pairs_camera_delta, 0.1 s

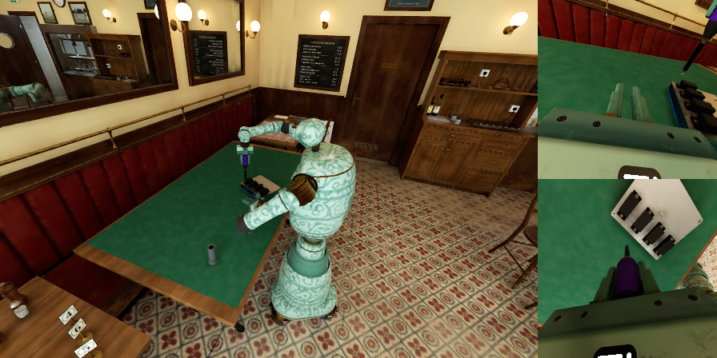R -166 -119 1571, -4 86 51, 99 -4 14, 37. L -152 136 1445, -79 -21 57, 60 -39 69, 15. Base. Camera 996, 4 -85 -52

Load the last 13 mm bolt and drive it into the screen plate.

R: position x=-20 y=-18 z=+43 rotation rx=+0.3 ry=-0.1 rz=+0.2 grip=-9 | L: position x=-19 y=+15 z=-21 rotation rx=+0.0 ry=-0.1 rz=+0.0 | base forward=+0 left=+0 turn_left=+0.0
